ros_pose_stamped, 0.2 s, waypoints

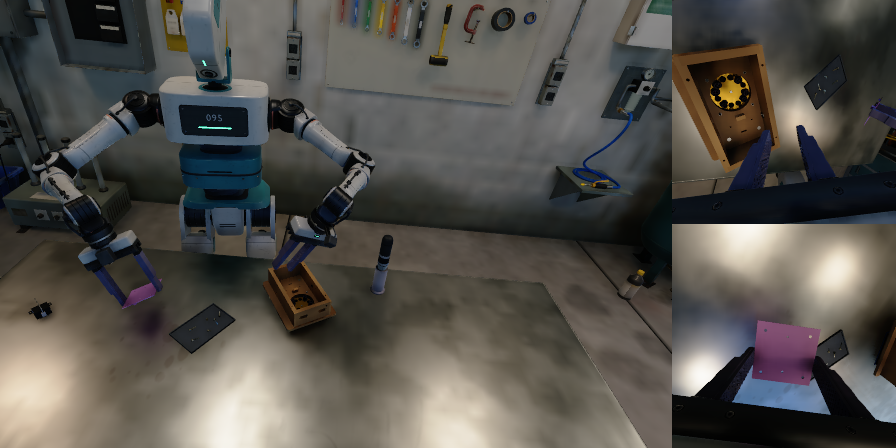R 547 -172 89, 20 39 -90, -14 92 37, 88. L 514 210 152, -7 -51 -86, 33 -82 46, 39. Base. Camera 1337 179 855, -81 17 -56, 14 99 9
right_pose: {position: {x: 0.5465, y: -0.1723, z: 0.0892}, orientation: {x: -0.049, y: 0.973, z: 0.197, w: 0.111}}
right_gripper: {position: 0.0877}
left_pose: {position: {x: 0.5144, y: 0.2098, z: 0.1518}, orientation: {x: 0.952, y: 0.151, z: -0.079, w: 0.255}}
left_gripper: {position: 0.0393}
base: {forward: 0.0000, left: 0.0000, turn_left: 0.000}

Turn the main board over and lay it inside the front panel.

right_pose: {position: {x: 0.5303, y: -0.1218, z: 0.1089}, orientation: {x: 0.012, y: 0.943, z: 0.318, w: 0.097}}
right_gripper: {position: 0.0779}
left_pose: {position: {x: 0.5093, y: 0.1899, z: 0.1561}, orientation: {x: 0.910, y: 0.131, z: -0.110, w: 0.377}}
left_gripper: {position: 0.0256}
